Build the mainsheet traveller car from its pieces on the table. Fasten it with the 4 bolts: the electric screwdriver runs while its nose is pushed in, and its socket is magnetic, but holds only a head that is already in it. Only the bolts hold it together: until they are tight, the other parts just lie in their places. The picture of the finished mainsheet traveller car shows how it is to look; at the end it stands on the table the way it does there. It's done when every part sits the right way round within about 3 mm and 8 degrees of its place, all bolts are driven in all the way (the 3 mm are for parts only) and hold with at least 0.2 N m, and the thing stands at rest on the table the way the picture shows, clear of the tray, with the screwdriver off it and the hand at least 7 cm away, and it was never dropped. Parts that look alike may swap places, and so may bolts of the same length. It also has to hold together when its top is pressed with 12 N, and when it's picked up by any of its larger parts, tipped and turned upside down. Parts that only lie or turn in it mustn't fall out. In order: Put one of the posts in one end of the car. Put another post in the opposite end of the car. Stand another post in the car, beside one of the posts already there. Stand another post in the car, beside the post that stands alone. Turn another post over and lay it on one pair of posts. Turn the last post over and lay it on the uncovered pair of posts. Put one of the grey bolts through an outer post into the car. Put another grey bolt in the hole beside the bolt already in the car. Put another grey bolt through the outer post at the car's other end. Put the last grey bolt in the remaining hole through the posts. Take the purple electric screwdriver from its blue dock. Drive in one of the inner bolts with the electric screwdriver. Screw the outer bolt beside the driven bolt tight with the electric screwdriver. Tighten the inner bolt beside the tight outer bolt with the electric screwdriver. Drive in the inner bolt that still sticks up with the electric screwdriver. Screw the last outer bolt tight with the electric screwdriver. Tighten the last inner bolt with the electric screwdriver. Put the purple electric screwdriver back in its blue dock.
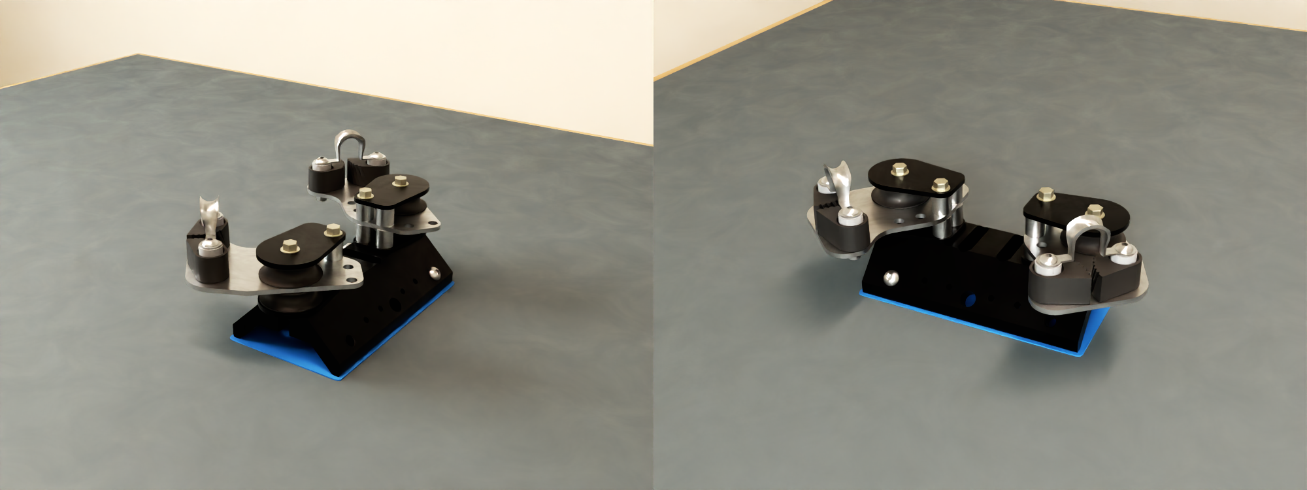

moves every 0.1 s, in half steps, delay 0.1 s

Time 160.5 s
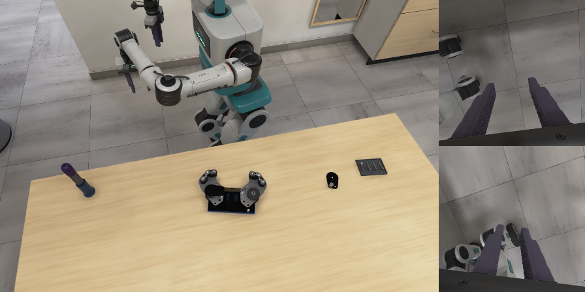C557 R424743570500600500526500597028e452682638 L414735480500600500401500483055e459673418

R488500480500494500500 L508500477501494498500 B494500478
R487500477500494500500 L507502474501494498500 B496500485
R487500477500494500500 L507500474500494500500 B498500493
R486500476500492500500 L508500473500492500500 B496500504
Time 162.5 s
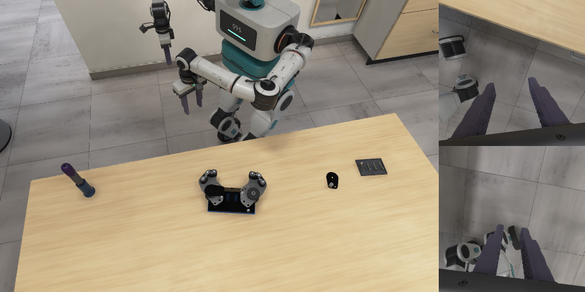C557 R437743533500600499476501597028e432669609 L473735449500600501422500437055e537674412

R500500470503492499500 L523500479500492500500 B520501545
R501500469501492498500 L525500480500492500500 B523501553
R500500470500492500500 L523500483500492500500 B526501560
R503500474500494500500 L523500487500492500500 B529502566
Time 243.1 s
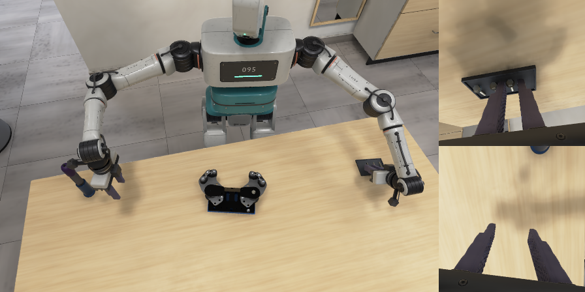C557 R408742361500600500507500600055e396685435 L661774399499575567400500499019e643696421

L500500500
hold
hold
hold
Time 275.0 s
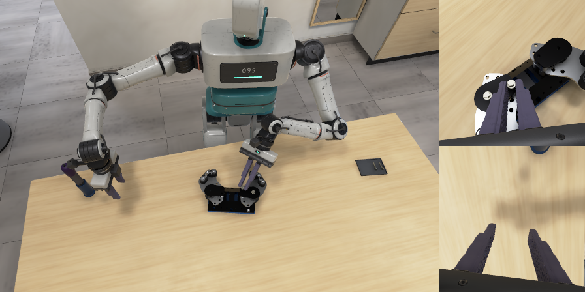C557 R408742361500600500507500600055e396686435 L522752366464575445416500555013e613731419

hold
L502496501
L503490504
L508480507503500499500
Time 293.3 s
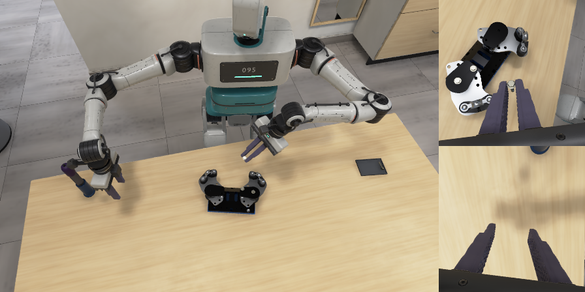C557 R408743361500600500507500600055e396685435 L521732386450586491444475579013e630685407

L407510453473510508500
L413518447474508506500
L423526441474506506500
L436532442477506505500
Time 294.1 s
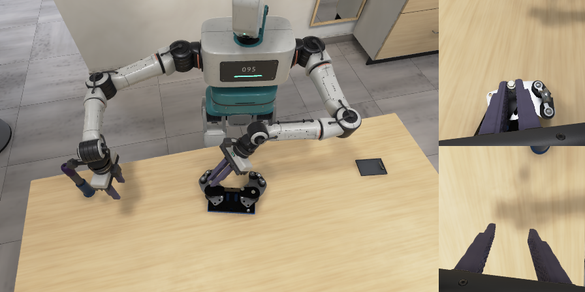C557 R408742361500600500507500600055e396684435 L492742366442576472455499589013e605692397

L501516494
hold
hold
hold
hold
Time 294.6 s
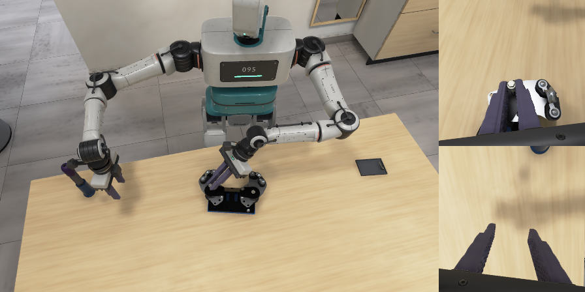C557 R408742361500600500507500600055e396685435 L492745365442576471455500589013e605695398

hold
L500500500
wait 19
L500502500
L499506502
L501510503
L502510501
L500508500
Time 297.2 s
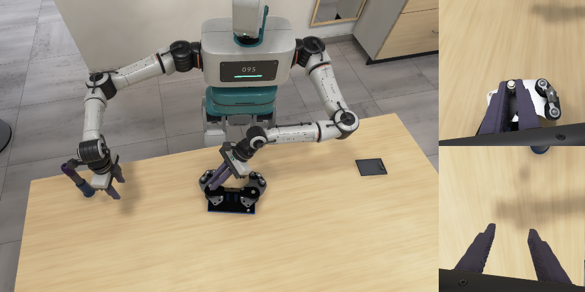C557 R408742361500600500507500600055e396685435 L492746365442576471455500589013e605695398

hold
L498502499
L498502499
L500504500
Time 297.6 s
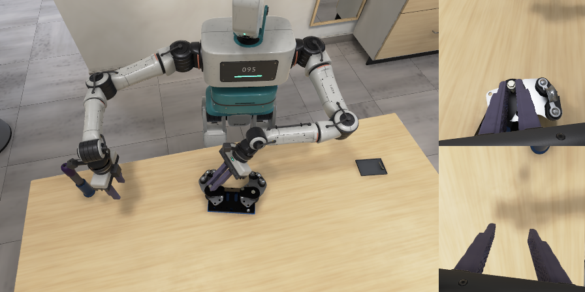C557 R408742361500600500507500600055e396685435 L491747365442576471455500589013e605696398

hold
L503506499
L504504500
hold
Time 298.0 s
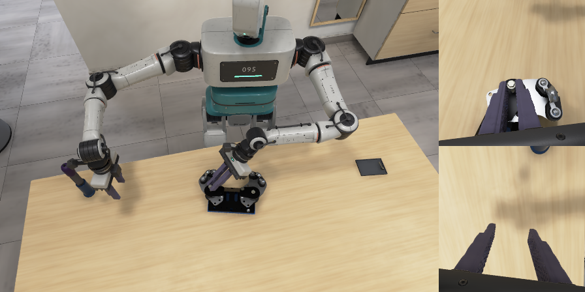C557 R408742361500600500507500600055e396684435 L491747365442576470455500589013e605696398

L501500503
hold
L499502502
L497504501
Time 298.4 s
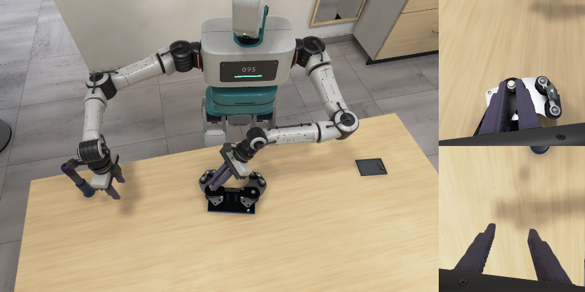C557 R408742361500600500507500600055e396685435 L492748366442576471455500589013e605696398

L496504498
hold
L497504496
L499504497
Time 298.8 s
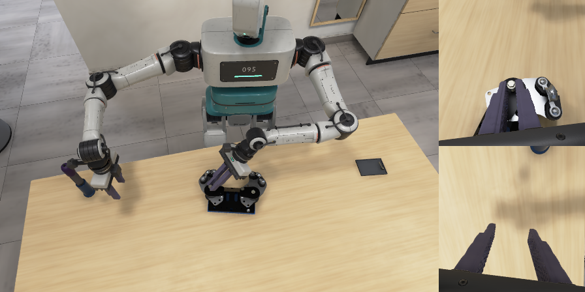C557 R408742361500600500507500600055e396684435 L491748365442576471455500589013e605697398

L504504497
L505504498
L506504501
hold
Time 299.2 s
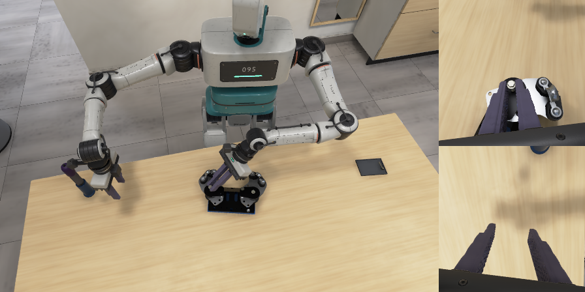C557 R408742361500600500507500600055e396685435 L492748365442576471455500589013e605697398

L499500502
L496502503
L495504502
L498504499
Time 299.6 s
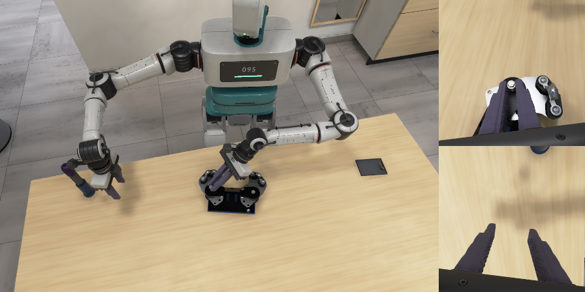C557 R408742361500600500507500600055e396685435 L492749365442576470455500589013e605697398

hold
L500502500
L500504500
hold
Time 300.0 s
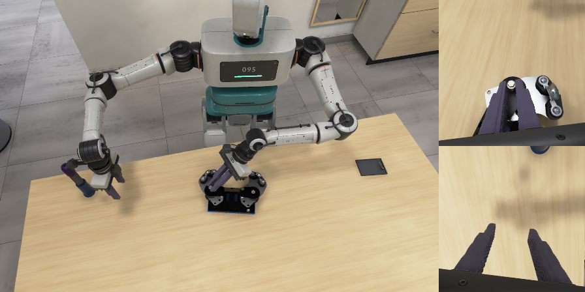C557 R408742361500600500507500600055e396685435 L492750365442576471455500589013e605697398

hold
hold
hold
Le481626540
hold
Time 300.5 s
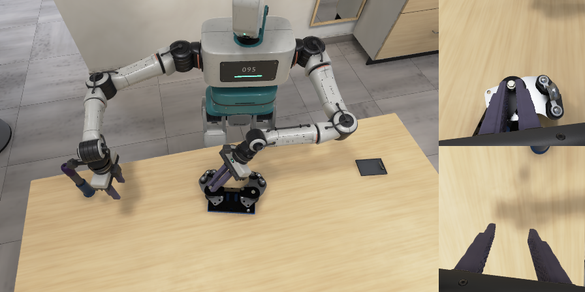C557 R408742361500600500507500600055e396685435 L491750365442576470455501589013e605698398

hold
hold
hold
hold
hold
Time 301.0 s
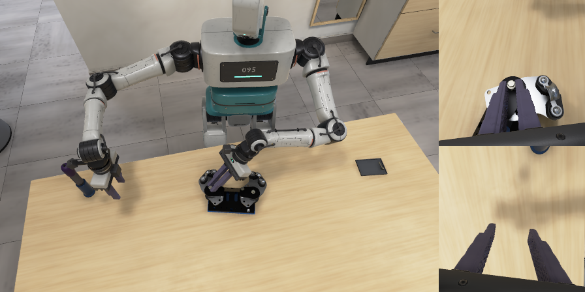C557 R408742361500600500507500600055e396685435 L492750365442576471455500589013e602713403

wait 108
L500502500
L500504500
L502506501
L502506501
L500506500
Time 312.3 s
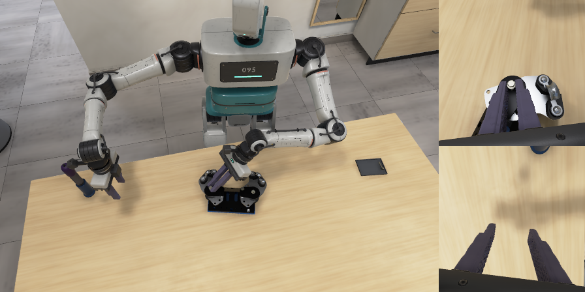C557 R408742361500600500507500600055e396685435 L492751365442576471455500589013e602714403

L500504500500500500515
L500502500500500500507
hold
hold
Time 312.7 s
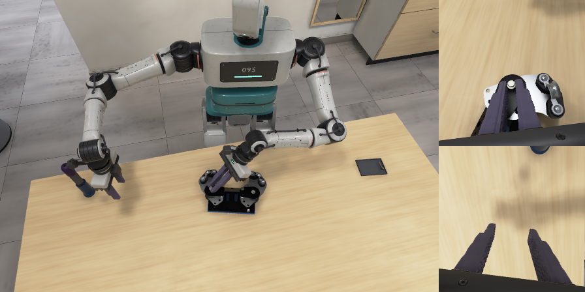C557 R408742361500600500507500600055e396685435 L492752365442576471455500589013e602714404

hold
hold
L500494500
L503488499
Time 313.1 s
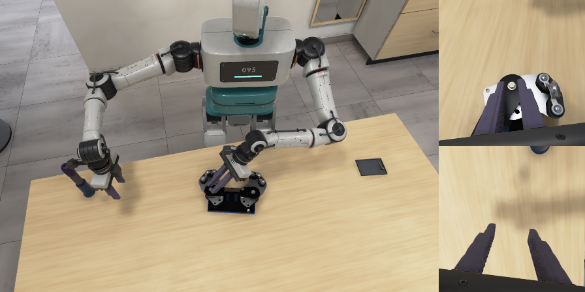C557 R408742361500600500507500600055e396685435 L492752365442576471455500589020e602714404

L513480501
L527474501504498500500
L544472499510496499500
L562476495515494497500
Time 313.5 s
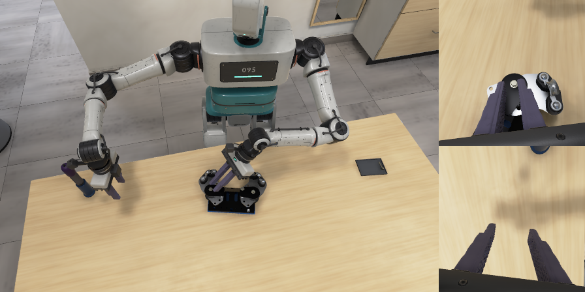C557 R408742361500600500507500600055e396685435 L495748365442576471454499589020e605712404

L579484493518492496500
L592490491521490495500
L597492494523488496500
L596494496523488496500
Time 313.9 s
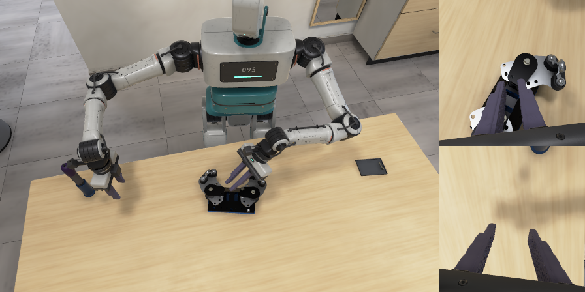C557 R408742361500600500507500600055e396685435 L512744364446581478448489585020e616709406

L595496502523488495500
L597498506524488493500
L598498508523488492500
L599500507522488494500e549478527
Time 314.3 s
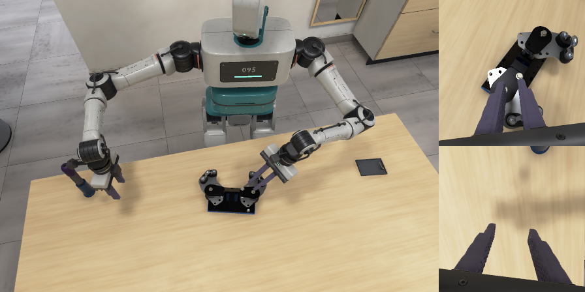C557 R408742361500600500507500600055e396685435 L533742364450586488440476576020e628706411

L601500508520488493500
L602502510521488491500
L601504512521488491503
L601506512521486491500
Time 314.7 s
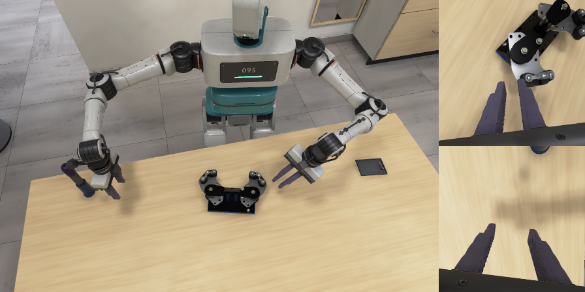C557 R408742361500600500507500600055e396685435 L556742366455589497432468566020e639702418

L600506514522486489500
L600502514520486488496
L599502516519486490500
L597504519519488490500
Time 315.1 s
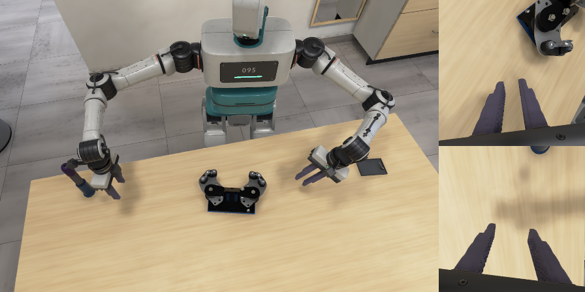C557 R408742361500600500507500600055e396685435 L578743369462592507423464552023e646699425

L596508521518488487500e520482522
L594510520518486487500
L595512523518486487500
L597512524519486486500
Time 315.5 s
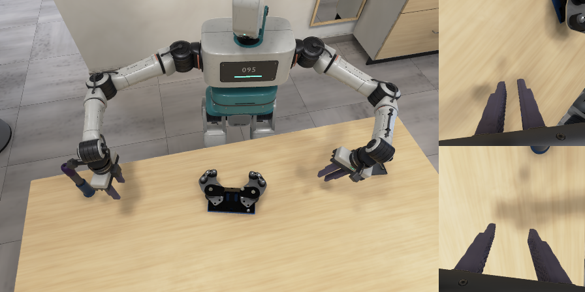C557 R408742361500600500507500600055e396685435 L600744374467593516415464539019e650695431

L598510522518486485500
L599508520516486484500
L599512520516488484500
L598514522515486485500
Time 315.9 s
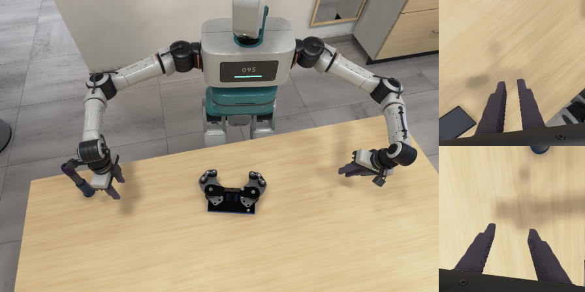C557 R408742361500600500507500600055e396685435 L621747379475593526408469524019e653694434

L594516524515486485500
L594518529516488484500e504488505
L592520532515488481500e505480503
L589522533515486481500
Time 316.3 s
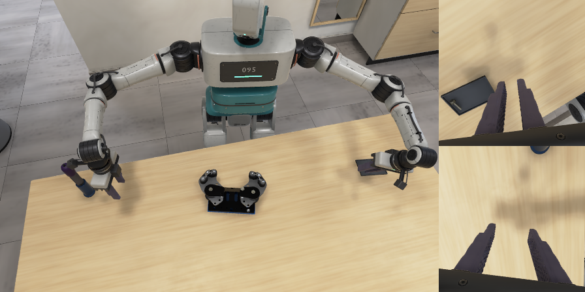C557 R408742361500600500507500600055e396685435 L643750385482592535403477511019e654692436

L587526537514486483500
L586532538512488482500
L579538539512490482500
L567544537511490483500
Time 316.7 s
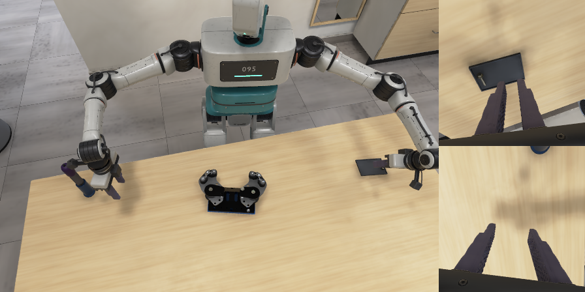C557 R408742361500600500507500600055e396684435 L662756393489589544401489499019e655691437

L548544529508492486500
L531540519505494491500
L518532510503498495500
L508522502
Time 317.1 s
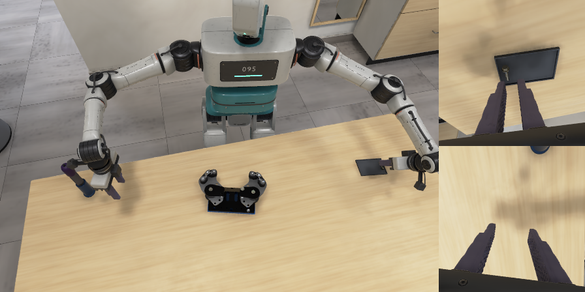C557 R408742361500600500507500600055e396684435 L674765399494587549400499491019e654694436

L503512499
hold
hold
hold
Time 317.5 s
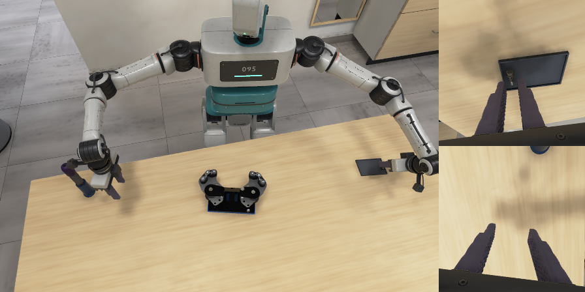C557 R408742361500600500507500600055e396684435 L675769400495587550400500492019e653695436

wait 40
L500502500
L501502498
L502504496
L502508496
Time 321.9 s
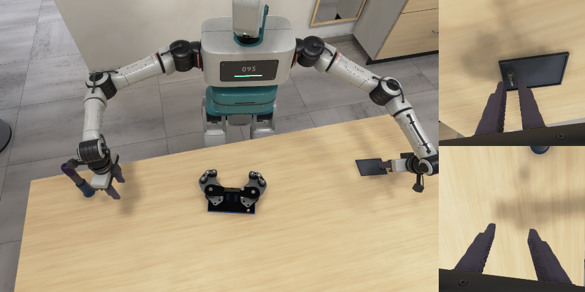C557 R408742361500600500507500600055e396684435 L675769400495587550400500492019e653695435

L501510498
L500510500
L502510501
L501510498
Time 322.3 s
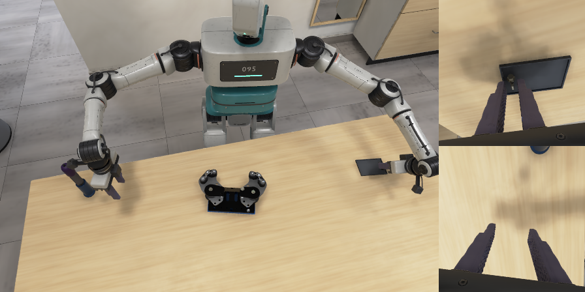C557 R408742361500600500507500600055e396684435 L675771399495587550400500492019e652696434

L501510498
L500510500
L500510500
L500510500
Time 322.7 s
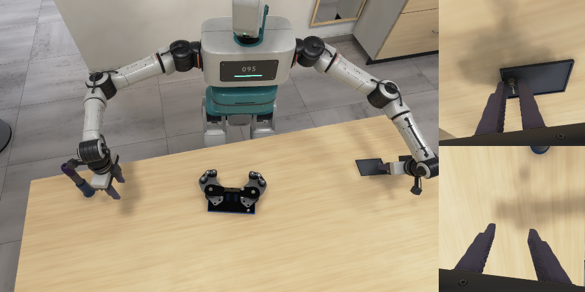C557 R408742361500600500507500600055e396684435 L675773399496587550400500492019e652697434

L500500500
hold
hold
hold
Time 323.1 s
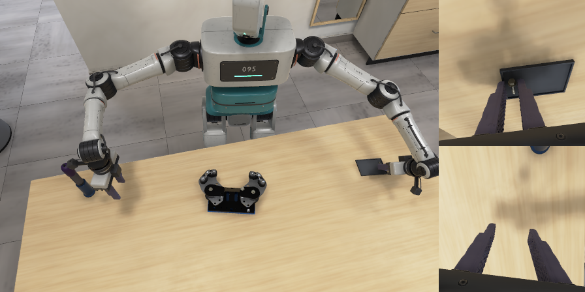C557 R408742361500600500507500600055e396684435 L675773399496587550400500492019e652697434

hold
hold
L500500500500500500481
hold
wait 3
